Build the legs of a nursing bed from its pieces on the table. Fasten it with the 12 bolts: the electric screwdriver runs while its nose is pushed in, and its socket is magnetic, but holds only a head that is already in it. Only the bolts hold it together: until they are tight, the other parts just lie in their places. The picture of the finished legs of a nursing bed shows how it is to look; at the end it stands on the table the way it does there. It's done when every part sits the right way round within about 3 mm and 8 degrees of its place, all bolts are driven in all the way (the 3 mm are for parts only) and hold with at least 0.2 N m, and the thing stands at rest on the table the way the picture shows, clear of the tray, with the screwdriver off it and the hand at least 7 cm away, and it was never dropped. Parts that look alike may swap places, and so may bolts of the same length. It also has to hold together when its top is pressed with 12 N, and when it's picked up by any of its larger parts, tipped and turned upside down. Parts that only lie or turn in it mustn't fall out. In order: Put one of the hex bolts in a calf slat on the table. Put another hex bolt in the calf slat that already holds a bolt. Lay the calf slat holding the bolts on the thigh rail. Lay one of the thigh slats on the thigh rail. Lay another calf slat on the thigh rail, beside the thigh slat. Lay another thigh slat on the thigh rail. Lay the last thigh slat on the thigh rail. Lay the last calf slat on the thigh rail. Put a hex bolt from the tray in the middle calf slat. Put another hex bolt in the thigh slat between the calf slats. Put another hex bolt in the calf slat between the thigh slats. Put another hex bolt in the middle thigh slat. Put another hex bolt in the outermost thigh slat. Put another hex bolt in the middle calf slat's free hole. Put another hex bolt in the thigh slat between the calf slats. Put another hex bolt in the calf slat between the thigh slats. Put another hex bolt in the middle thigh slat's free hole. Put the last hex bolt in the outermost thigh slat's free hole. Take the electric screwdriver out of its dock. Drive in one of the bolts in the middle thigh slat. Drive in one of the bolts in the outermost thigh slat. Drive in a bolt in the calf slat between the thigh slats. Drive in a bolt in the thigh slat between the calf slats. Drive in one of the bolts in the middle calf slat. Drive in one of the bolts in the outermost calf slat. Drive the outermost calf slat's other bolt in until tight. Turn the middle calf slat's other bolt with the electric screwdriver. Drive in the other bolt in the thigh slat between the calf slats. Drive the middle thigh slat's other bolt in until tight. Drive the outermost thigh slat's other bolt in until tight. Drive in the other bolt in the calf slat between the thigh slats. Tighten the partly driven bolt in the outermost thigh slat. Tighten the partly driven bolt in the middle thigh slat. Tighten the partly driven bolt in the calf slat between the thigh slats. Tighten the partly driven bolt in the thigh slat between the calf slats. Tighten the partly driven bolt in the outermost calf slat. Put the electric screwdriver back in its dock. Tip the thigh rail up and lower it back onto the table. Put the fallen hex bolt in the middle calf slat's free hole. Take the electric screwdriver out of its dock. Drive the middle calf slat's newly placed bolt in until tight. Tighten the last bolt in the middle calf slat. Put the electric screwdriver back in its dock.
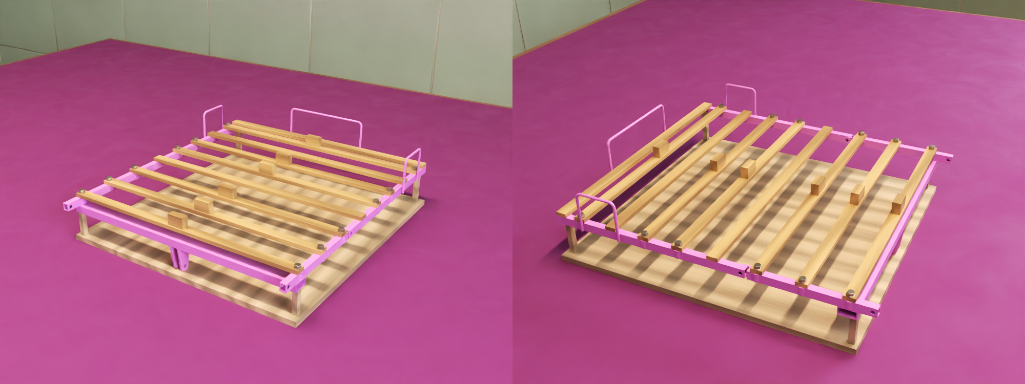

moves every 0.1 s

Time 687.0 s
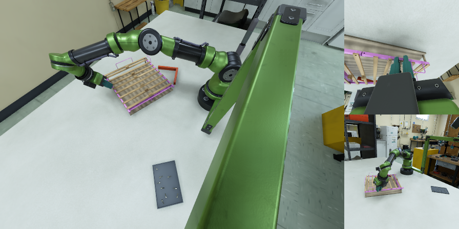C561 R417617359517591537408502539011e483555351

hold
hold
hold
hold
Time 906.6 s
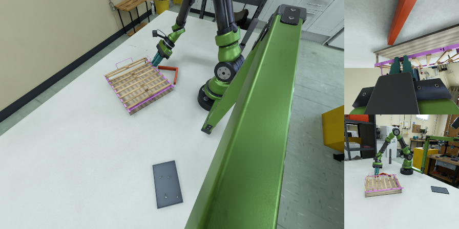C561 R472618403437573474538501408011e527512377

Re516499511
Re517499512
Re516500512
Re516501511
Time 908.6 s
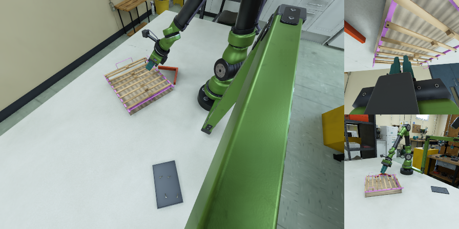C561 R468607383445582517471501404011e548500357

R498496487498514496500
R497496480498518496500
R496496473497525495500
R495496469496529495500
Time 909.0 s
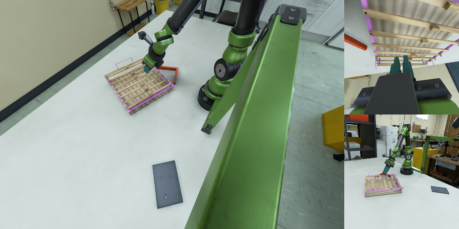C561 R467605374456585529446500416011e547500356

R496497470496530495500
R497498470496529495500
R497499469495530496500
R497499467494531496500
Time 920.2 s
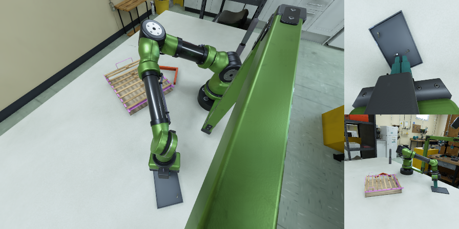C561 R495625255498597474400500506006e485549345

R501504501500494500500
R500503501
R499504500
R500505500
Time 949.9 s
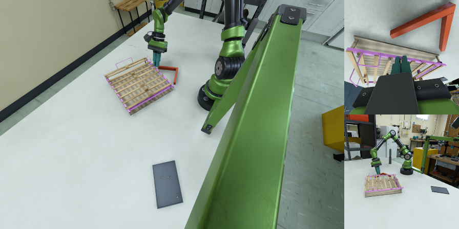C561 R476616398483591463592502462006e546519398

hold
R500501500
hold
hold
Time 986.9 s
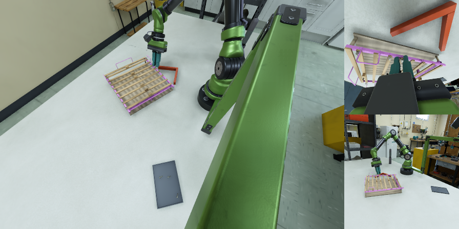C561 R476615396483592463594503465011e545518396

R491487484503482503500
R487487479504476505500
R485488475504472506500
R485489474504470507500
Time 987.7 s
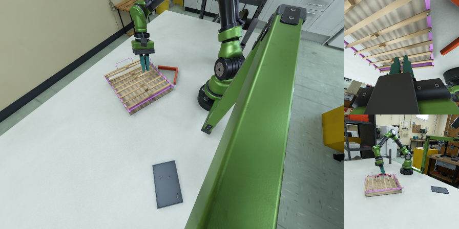C561 R465606377496594465590519540011e537518394

R490493469502469507500
R490494468502469507500
R490495469502470507500
R492497468501470507500e484507500
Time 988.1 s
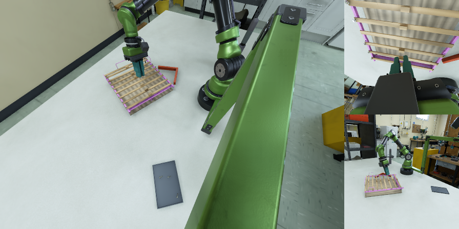C561 R461603362503595468556525579011e531519392

R493499468501470507500
R493500468501469506500
R493500468501469506500
R495500467500470507500
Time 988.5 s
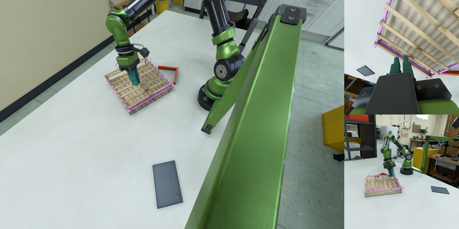C561 R458603348508596472513527595011e523522390

R498500466500470507500
R500501467500469506500e482508493
R500501467500469506500
R500500467500469506500
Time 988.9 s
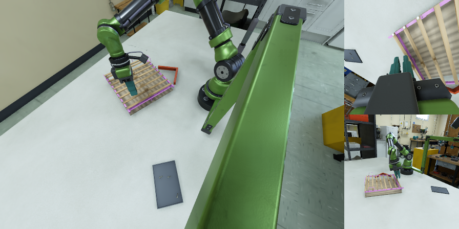C561 R457604334511596476467526590011e516525387

R501500467500469506500
R502501467499469505500
R503503467499469505500e482509488
R505503467499469505500
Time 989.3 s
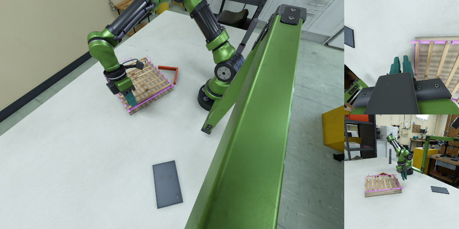C561 R459604320514597481428523565011e508527381

R507502467499469505500
R508502466499469505500
R509502466498469505500
R510502467498469504500e486507483
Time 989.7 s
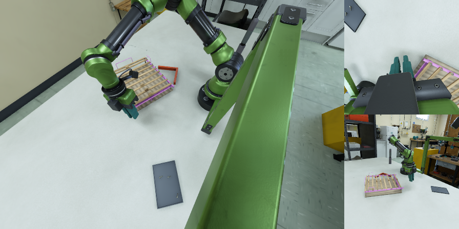C561 R462605305515598486405518525011e502529373

R511502467498469504500
R514503467498469504500
R515503467498469504500
R516504468498469504500
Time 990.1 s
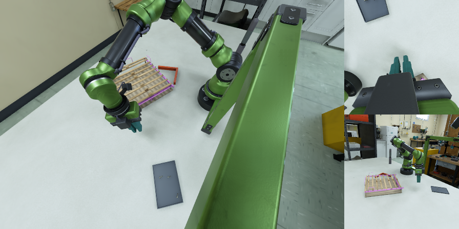C561 R468606291515598490403513480011e496532364

R516504468498469504500e490507478
R517504469498469504500
R518504471499469503500
R519507471499469503500
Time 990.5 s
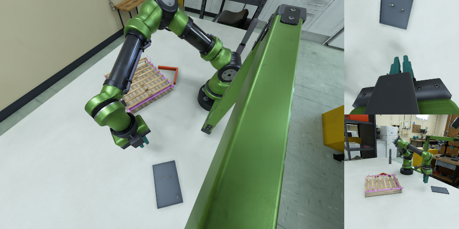C561 R475608278514599495422508438011e493534354

R520509471498469503500
R522510471498469502500e494510476
R523511472498469502500
R525512473498469502500
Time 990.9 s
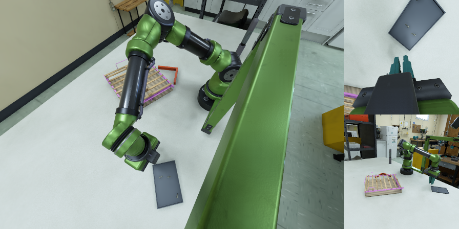C561 R485613266512599499458504409011e491537343

R526513475498469503500
R527514475498469503500
R527514475499469502500e499511472
R523516478499474501500
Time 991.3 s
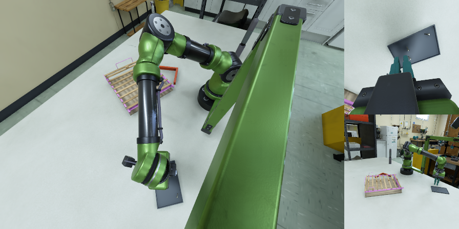C561 R495618257509600501497502400011e491541331

R517518482499480501500
R509516489499488501500
R504512496499495500500
R501507499499499500500
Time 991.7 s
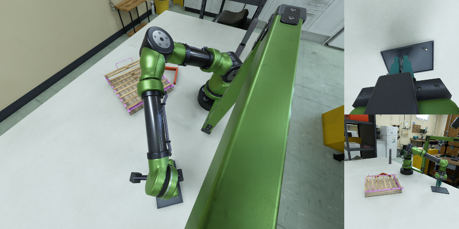C561 R500625252508600502518501402011e490545325

hold
hold
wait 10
R500501501500499500500
R500503501500498500500
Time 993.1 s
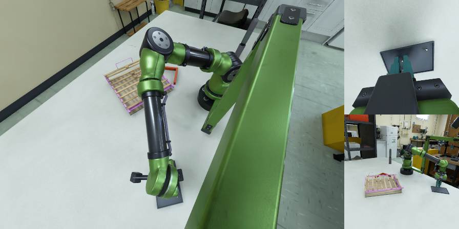C561 R500625252507600502518500402011e490545325

R500506501500497499500
R500508500500495499500
R500507500
R501506500500497500500
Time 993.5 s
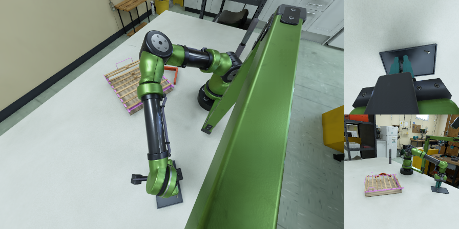C561 R500628252508600502523500403011e490547324

R501505500
R501504500
hold
R500502500
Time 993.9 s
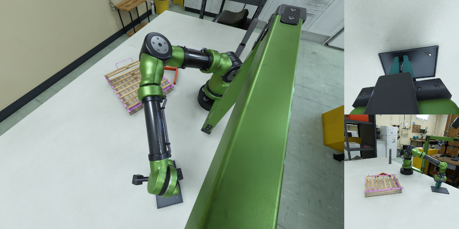C561 R500630252508600502525500403011e489548324

R500501500500500500497
hold
hold
R500500500500500500497
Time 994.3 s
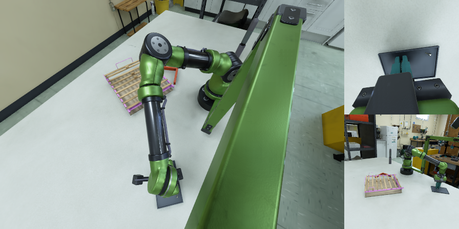C561 R500630252508600502525500403007e489548324

hold
hold
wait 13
R500498500500501500500
R500494500500502500500
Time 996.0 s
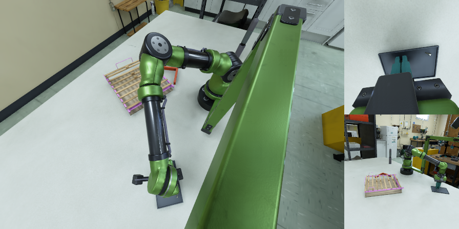C561 R500629252508600502524500403006e489547324

R499491501500507500500
R498489503500515500500e499496508
R498491504500521500500
R497497505500524500500
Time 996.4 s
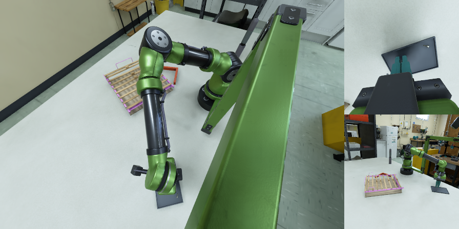C561 R499626253508600500505500400006e489546327

R498501504500520500500
R498503503500513499500
R500504502500506499500
R500504501
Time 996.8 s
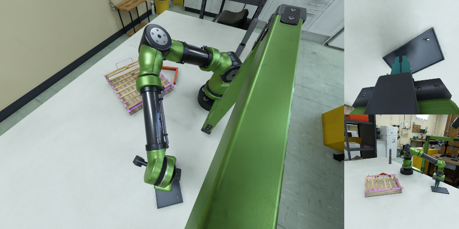C561 R499627254509600498484500401006e489545329

R500504500
R500505500
R500505500
R500505500
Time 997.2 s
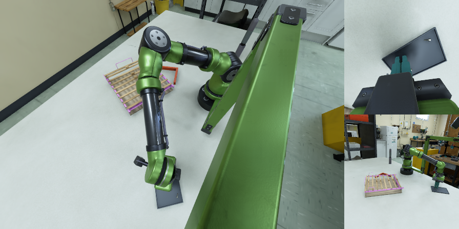C561 R499629254509600499484500401006e488546329

R500504500
hold
R500501500500501500505
hold
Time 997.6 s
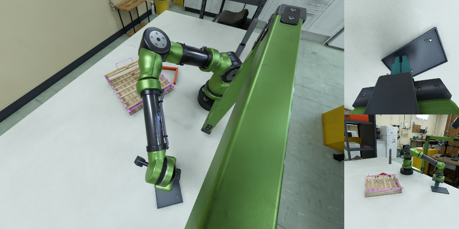C561 R499630254509600498483500401007e488547328

hold
hold
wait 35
R500498500500500499500
R500496500499500497500
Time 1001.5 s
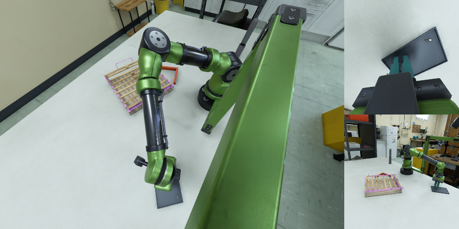C561 R499629254510599498483500401011e488547329

R500494500498500490500
R500493500497500483500e490518511
R500493500496500478500
R500493500496500474500
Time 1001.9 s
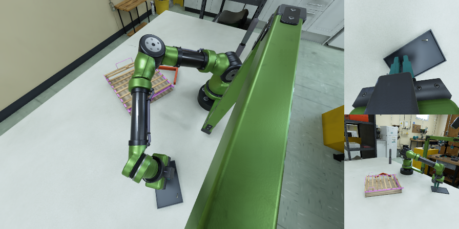C561 R499626254535593494483500401011e485553333

R499494500495499472500
R498494501495500472500e491536504
R498495501495500473500
R498495500496500474500
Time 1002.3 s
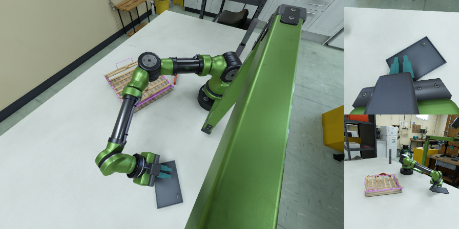C561 R498624255570571488483500401011e481567335

R499496500497500480500
R500498500498500487500
R500499500499500493500
hold
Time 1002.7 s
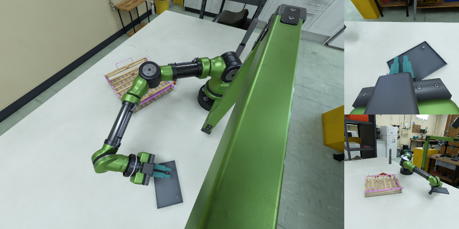C561 R498623255581557487483501401011e481574333

hold
hold
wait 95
R500501500
R500503500
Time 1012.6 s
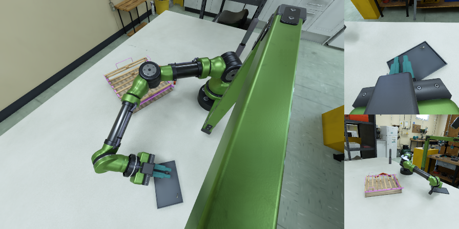C561 R498623255581557487483501401011e481574332

R500506500
R500508500499500500500
R500508500
R500506500
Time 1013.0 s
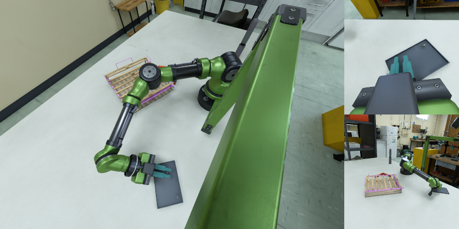C561 R498626255581557486483500401011e481576332

R500504499
R500503500
R500502500
hold
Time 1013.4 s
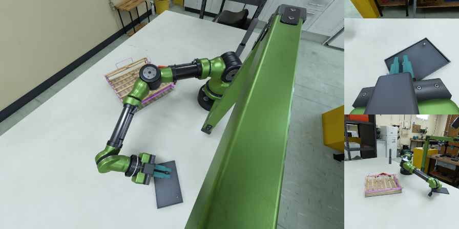C561 R498627255581557486483500401011e481577332

R500501500500500501497
hold
hold
hold
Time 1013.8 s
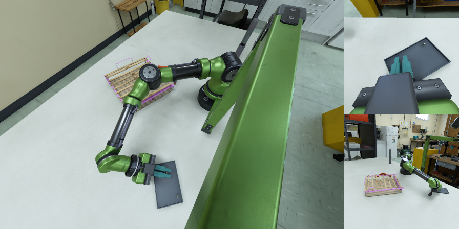C561 R498627255580558486483500401007e481576332

R500499500500500500497
hold
R500500500
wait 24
R500499500500500500497
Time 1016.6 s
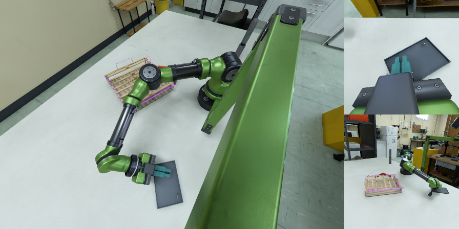C561 R498627255580558486483500401006e481576332

R500495501501501500500
R499490502502501500500
R494485508507505501500
R490482516513509502500
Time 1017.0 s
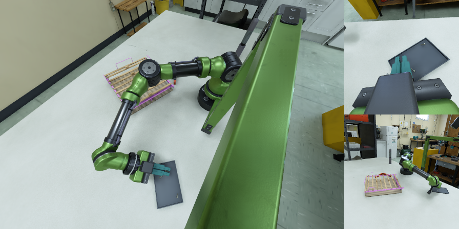C561 R496622257579560486478507403006e481573334

R486482524518513502500e499479520
R484485529522516502500
R482488533524518502500
R482490534524519502500
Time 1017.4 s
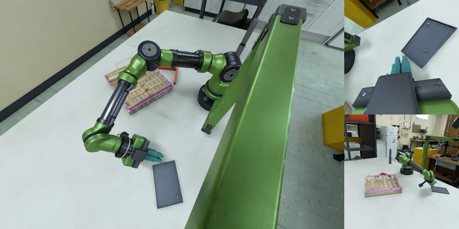C561 R490617268574566488458531415006e481563343

R484492534522518501500
R485494534521518501500
R484495536521519501500
R484496538521521501500e507482523
